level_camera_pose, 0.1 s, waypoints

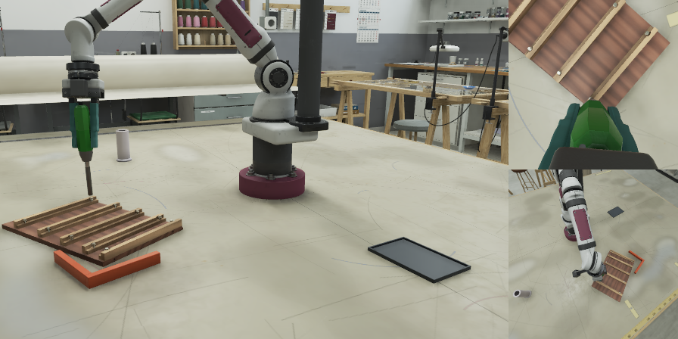R -374 225 1052, 1 98 -20, -100 0 -2, 29. Camera 379, 0 26 97, 100 0 0
R406556513501598480400500498029

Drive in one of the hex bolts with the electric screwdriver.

R406554508501600492400501497000
